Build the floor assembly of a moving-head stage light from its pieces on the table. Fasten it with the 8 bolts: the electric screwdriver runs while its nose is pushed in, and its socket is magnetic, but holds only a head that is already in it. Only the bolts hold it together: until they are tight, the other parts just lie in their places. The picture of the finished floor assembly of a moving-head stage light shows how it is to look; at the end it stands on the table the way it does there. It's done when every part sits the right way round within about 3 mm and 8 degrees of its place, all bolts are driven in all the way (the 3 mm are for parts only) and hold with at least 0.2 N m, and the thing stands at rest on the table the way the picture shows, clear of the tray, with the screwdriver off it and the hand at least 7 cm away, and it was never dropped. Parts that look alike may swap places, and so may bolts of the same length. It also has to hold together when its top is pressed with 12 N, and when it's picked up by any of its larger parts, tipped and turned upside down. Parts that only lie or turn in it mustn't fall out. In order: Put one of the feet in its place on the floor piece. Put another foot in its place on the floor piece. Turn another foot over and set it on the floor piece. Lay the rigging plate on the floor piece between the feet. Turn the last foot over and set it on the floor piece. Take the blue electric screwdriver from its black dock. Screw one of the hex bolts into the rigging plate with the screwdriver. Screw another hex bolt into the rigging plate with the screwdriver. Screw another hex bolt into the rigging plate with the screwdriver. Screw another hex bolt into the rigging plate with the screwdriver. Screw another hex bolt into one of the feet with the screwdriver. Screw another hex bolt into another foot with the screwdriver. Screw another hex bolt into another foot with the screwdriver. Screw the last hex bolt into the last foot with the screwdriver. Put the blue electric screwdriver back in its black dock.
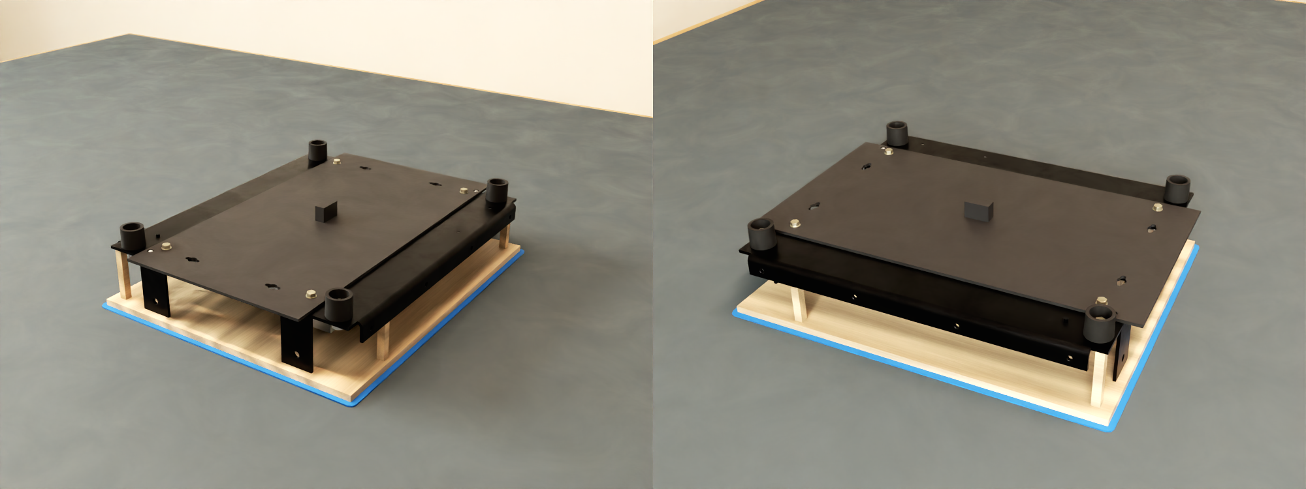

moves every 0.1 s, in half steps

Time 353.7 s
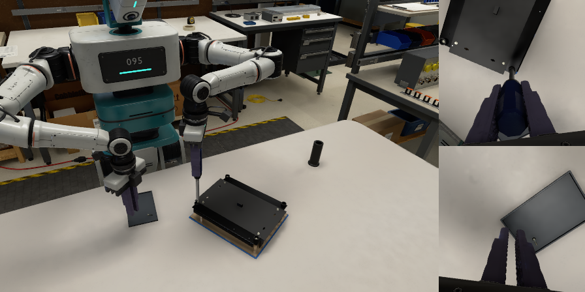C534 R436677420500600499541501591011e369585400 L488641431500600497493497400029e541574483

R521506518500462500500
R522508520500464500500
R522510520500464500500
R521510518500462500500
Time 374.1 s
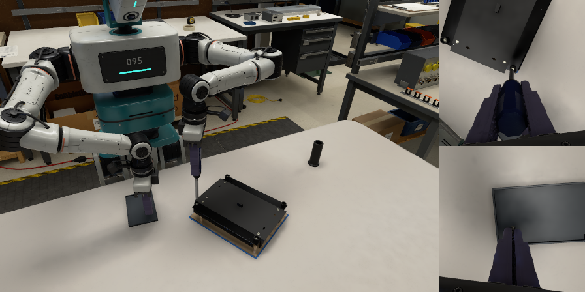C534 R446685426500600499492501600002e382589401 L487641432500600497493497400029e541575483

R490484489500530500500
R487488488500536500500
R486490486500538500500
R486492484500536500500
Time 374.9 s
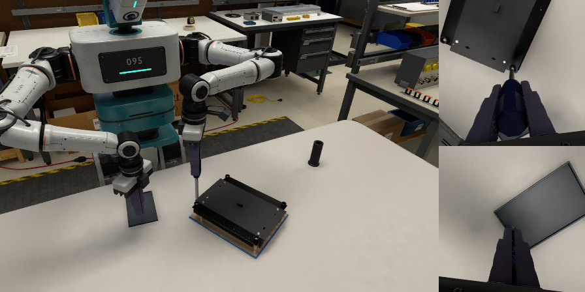C534 R440680420500600499545501590002e373588401 L487641432500600497493497400029e541575483

R489492487500538500500
R490492489500538500500
R492492490500536500500
R494492489500536500500
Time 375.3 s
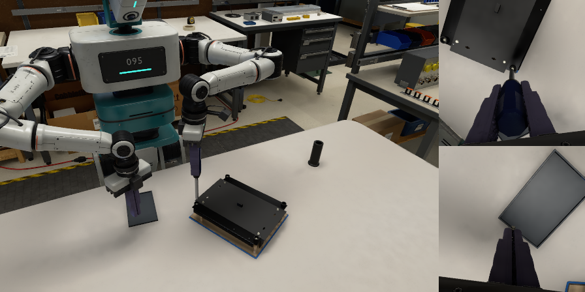C534 R437678418500600499568501573002e369587401 L487641432500600497493497400029e541575483

R497492491501536502500
R497492491501536502500
R498492490500538500500
R499492492499538498500
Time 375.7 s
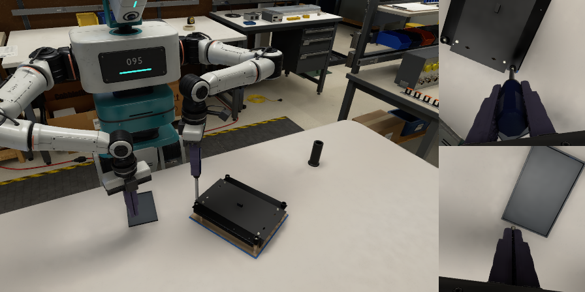C534 R436676416499600500586501551002e368587401 L487641432500600497493497400029e541575483

R502492493500536500500
R502492495500536500500e504494499
R502492495500536500500 Le501496502
R502492495500536500500
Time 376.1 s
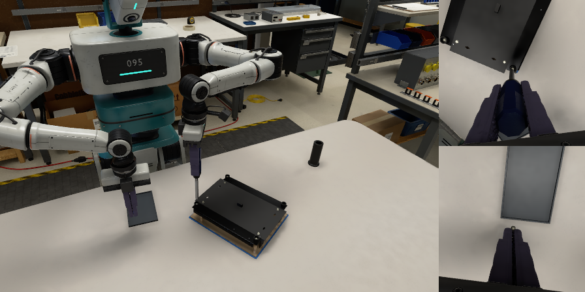C534 R436674415499600500597501525002e367587400 L487641432500600497493497400029e541575483

R502490493500536500500
R502492495500536500500
R502492495500536500500
R503492497502536499500
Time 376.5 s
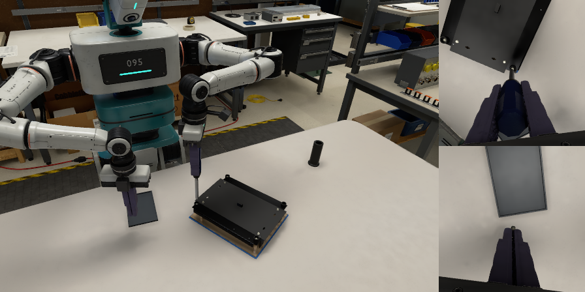C534 R437672414499600500600501497002e367587400 L487641432500600497493497400029e541574483

R503492497507536495500
R506492498512532493500
R506492498516532490500
R506492500517532489500
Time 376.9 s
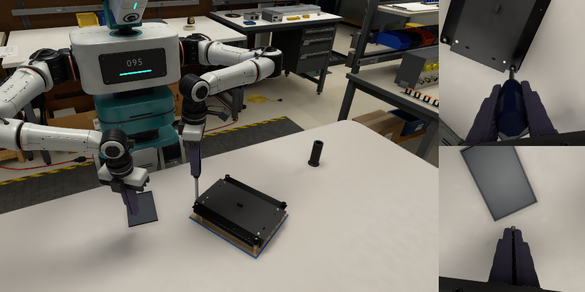C534 R438671414504600507596498471002e363588401 L487641432500600497493497400029e541574483

R506490498517532488500
R506492498516532490500
R508492499516530490500
R508490497516530490500
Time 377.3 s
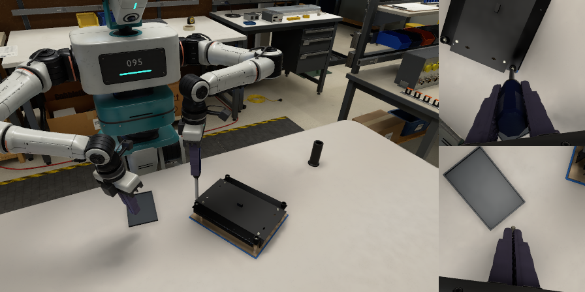C534 R440669414515597517585496448002e356590402 L487641432500600497493497400029e541574483

R508490497516532490500
R510490498516532490500
R510490498517532488500
R510490498517532488500
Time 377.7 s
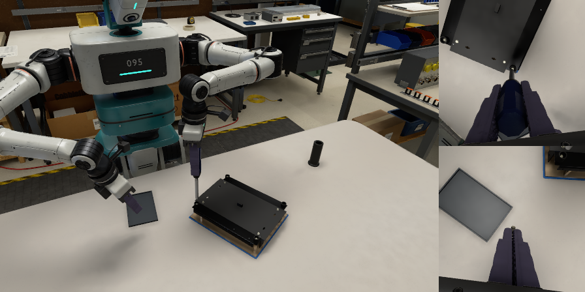C534 R442667414528593524570497428002e350592404 L487641432500600497493497400029e541574483

R512490498516530490500e476500509
R514490497515528488500
R514490497515524482500
R515488499516518475500
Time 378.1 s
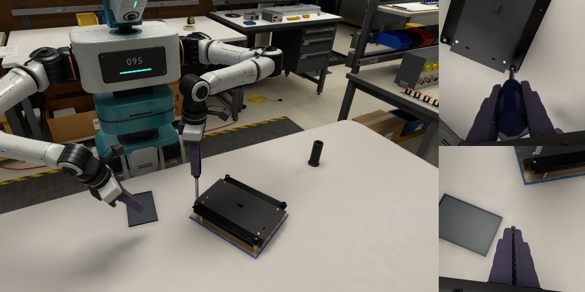C534 R445664414543586527553501415002e344593406 L487641432500600497493497400029e541574483

R515486499517512470500 L500498500
R515488499514510467500
R516486498513510465500
R516484498516510467500
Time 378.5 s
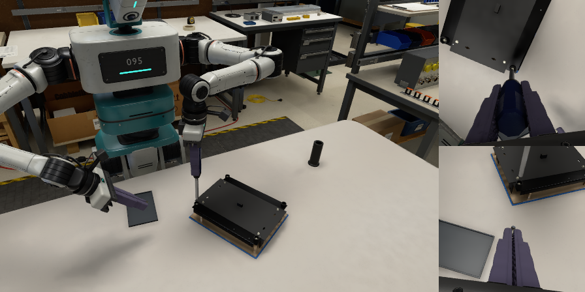C534 R449661414564570532545499411002e335598412 L487641432500600497493497400029e541574483

R516484496516510467500
R516484496514510467500
R514484497514510467500
R514484497514510467500
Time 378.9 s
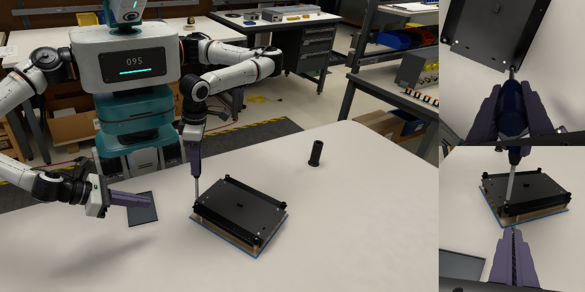C534 R452658413581548533538499408002e331606417 L487641432500600497493497400029e541574483

R516482496516512467500
R516482496514510467500
R512484498511508472500
R508488499510508479500
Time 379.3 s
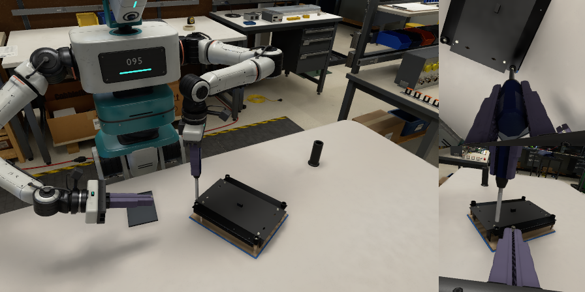C534 R455654412592524530531501405002e329615423 L487641432500600497493497400029e541574483

R504494501505506485500
R502496499503502490500
R502496499502500495500
hold
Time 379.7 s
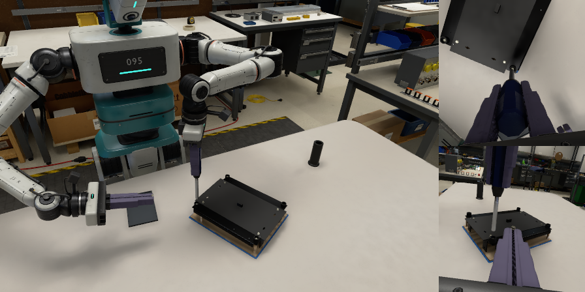C534 R456653412595516528529502404002e330619426 L487641432500600497493497400029e541574483

hold
R501500502
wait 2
L497496499
L486486492
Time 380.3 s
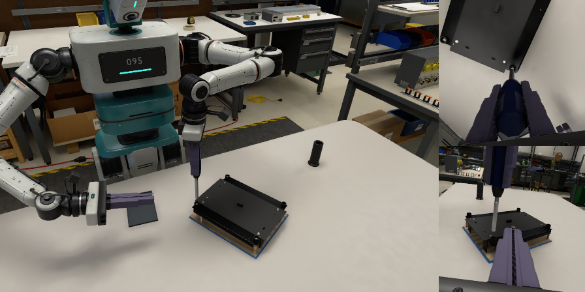C534 R456653412595516528529502404002e330619426 L487640432500600497493497400029e541574483

L474474482
L460460472
L448448463
L440442458
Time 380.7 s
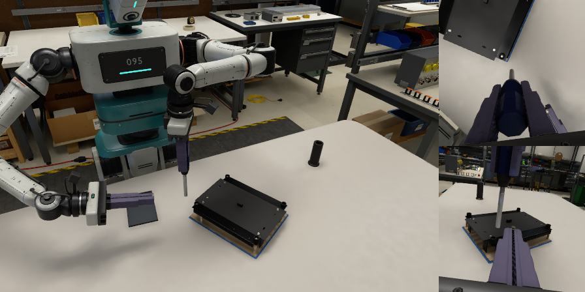C534 R456653412595516528529502404002e330619426 L477631425500600498493498400029e533570475

L435438456
L435438456
L437438457
L448448462
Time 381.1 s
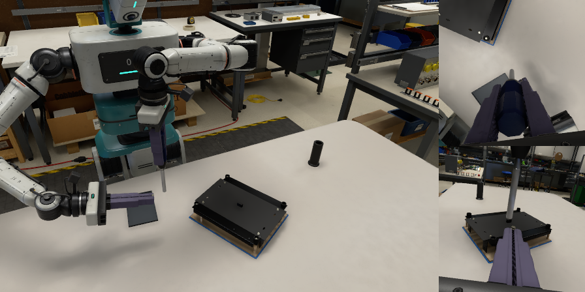C534 R456653412595516528529502404002e330619426 L463618416500600498493498400029e519563465

L461460469
L478484480
L491504493
L499510498
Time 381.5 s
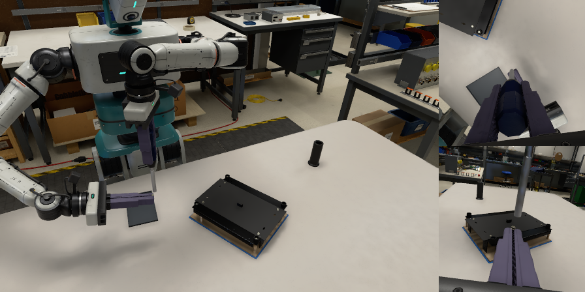C534 R456653412595516528529502404002e330619426 L459615412500600497493497400029e511560462

L500506500
L500502500
hold
L500500500
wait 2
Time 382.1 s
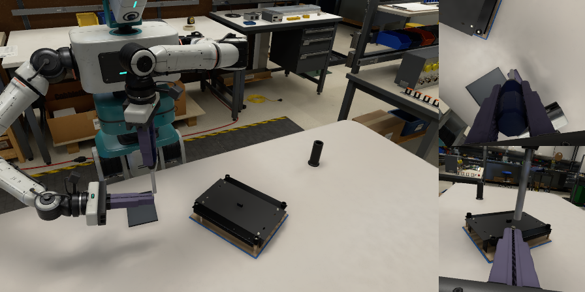C534 R456653412595516528529502404002e330619426 L459616412500600497493497400029e512561462

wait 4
L498502501
L494504502
L492506503
L492504501
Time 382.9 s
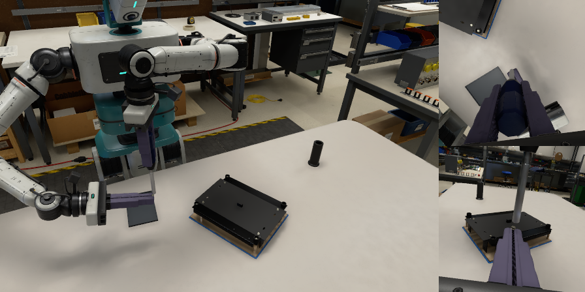C534 R456653412595516528529502404002e330619426 L458617412500600497493497400029e511561462

L494502500
L496502501
hold
L498502501
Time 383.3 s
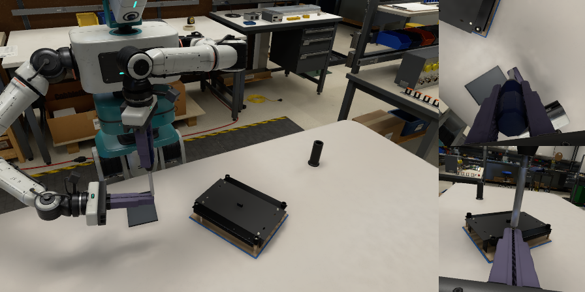C534 R456653412595516528529502404002e330619426 L457618412500600497493497400029e511562461

L498504501
L500506500500496500500
L501504502500484500500
L501504502500464500500
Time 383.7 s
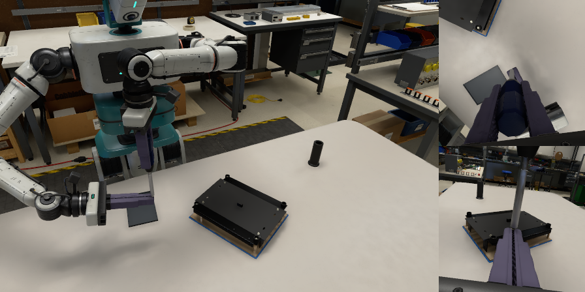C534 R456653412594516528529502404002e330619426 L457619412500600497499497400029e511562461

L501504502499432498500
L502502499500404500500
L502502499500394500500
L502500499500394500500
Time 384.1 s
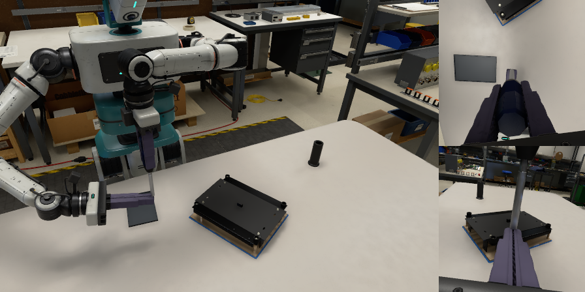C534 R456653412594516529529502404001e330619426 L456620413502600498559497420029e511561462

L501500502499394498500
L501502502500392500500
L503502501500392500500
L502500499502394499500
